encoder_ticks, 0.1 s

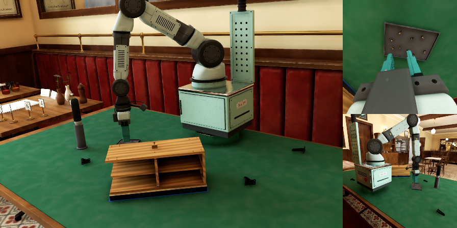R joints 35 48 0 124 5 7 0, 312 -251 55, 2 0 -100, -66 -75 -1, 36. Camera 1178 846 573, -69 -66 -30, -67 74 -8
2451,2600,2045,3458,2108,2123,2053,36

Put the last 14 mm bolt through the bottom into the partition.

2477,2620,2038,3445,2117,2125,2059,36
